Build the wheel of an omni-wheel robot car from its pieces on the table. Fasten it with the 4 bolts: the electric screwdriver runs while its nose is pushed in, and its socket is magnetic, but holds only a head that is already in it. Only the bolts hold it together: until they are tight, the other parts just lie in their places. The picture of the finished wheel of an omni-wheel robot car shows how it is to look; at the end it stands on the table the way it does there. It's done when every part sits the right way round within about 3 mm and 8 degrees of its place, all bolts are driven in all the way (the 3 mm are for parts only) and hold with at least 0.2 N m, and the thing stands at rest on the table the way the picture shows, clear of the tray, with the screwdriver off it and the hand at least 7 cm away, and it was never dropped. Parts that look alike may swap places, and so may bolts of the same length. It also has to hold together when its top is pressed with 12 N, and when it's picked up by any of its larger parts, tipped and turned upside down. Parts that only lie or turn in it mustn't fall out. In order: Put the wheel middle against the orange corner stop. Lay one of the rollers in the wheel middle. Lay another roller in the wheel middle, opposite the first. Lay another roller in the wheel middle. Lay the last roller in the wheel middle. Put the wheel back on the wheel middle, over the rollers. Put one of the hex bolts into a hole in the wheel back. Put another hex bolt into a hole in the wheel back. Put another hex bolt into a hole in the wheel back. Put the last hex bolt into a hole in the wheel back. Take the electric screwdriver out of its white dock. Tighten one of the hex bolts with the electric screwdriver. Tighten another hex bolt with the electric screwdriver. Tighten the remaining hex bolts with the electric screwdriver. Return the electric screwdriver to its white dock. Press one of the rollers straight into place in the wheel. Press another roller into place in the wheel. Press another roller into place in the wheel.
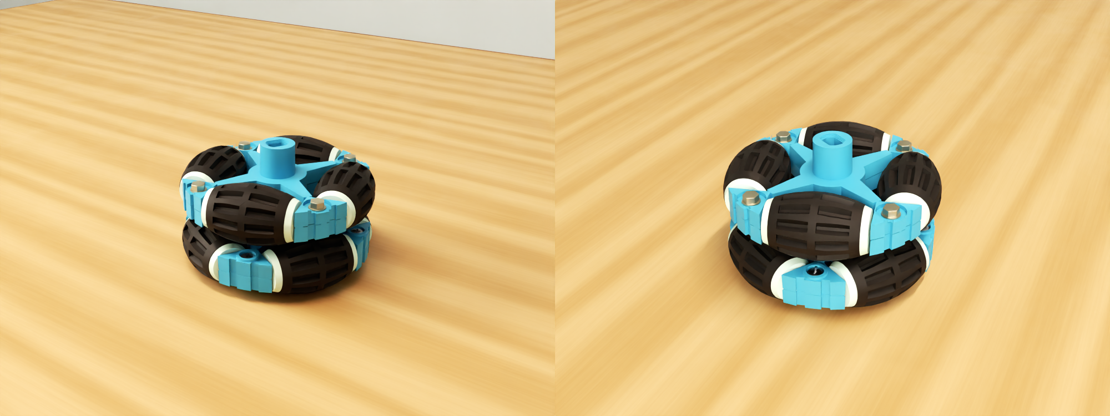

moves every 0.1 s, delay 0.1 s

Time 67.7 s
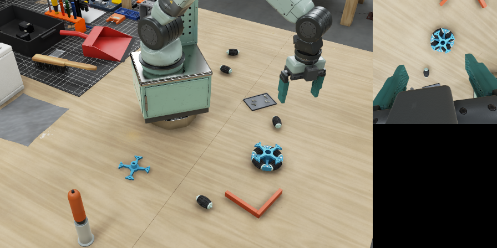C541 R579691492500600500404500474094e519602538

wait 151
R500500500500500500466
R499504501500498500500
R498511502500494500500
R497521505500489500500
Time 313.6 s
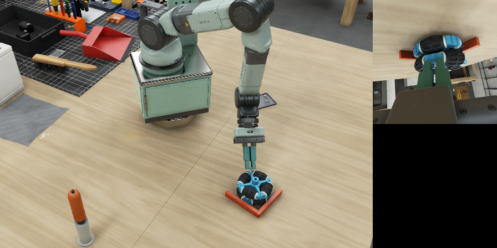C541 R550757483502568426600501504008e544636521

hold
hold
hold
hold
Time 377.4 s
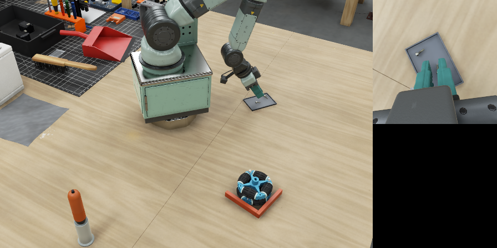C541 R573761587554584505509500400013e556632588

hold
hold
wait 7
R500502500
R500507500500499499500
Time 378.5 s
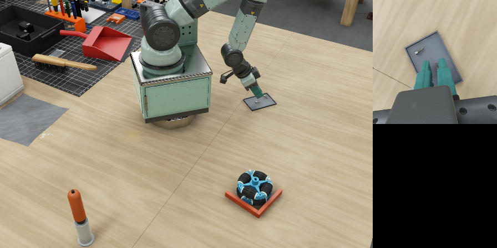C541 R573761587554584505509500400013e556632588

R500512500
R500515500
R500514501
R500511500
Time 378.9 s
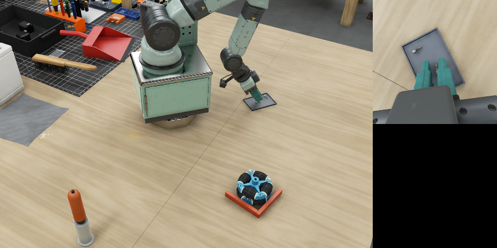C541 R573766587554584505509500400013e559637588

R500508500499499500500
R500504500
R500501500500500500500
hold
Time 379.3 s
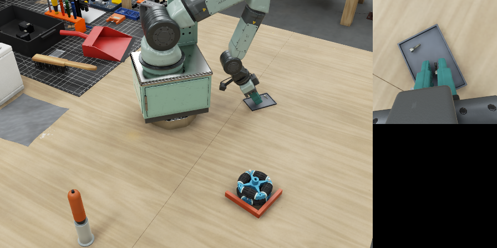C541 R573769587554584505510500401013e560641589

R500500500500500500494
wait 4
R500500500500500500497
hold
hold
hold
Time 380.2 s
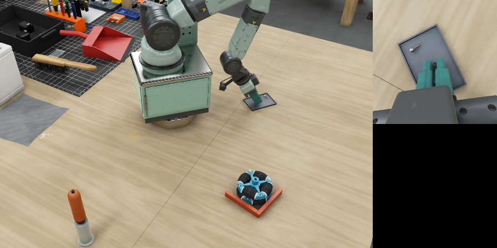C541 R573769587554584505510500401008e560641589

Re505500473
hold
hold
hold
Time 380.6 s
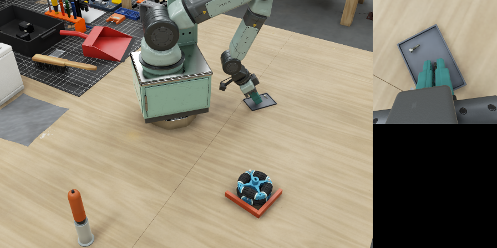C541 R573769587554584505510500401008e562641582

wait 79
R500499500
R500493500
R501485499501501500500
R508481488505507500500
R517482474510513500500
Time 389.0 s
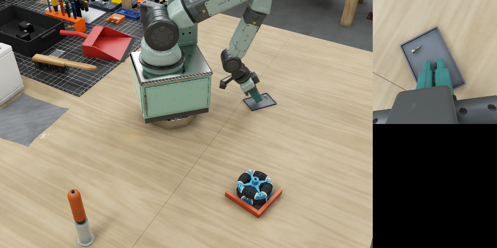C541 R573766587554584505510500400008e560638581

R524487462513518500500
R526493456515521500500
R524496452516522500500
R521496447517522500500
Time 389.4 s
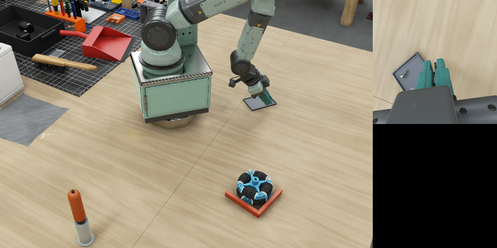C541 R581761575556583506489514402008e557631560

R515497448517521499500e480501436
R509498449516521499500
R502498448516520500500
R497496446516519500500
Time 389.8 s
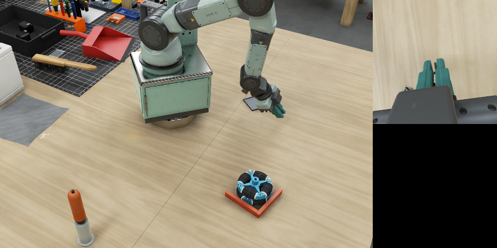C541 R589759551559581508456540419008e548632533

R492496447515519500500
R488497449515519500500
R483497451517519500500
R478496452518520501500
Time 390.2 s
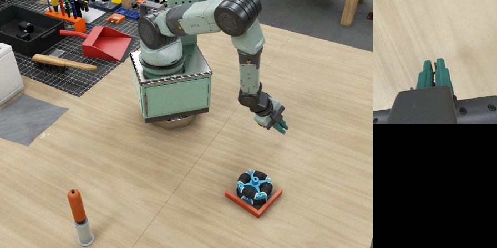C541 R586758528561579509437555446008e530634509

R472495456518522501500
R466494461519522501500
R464495466520522501500
R464495467520522500500
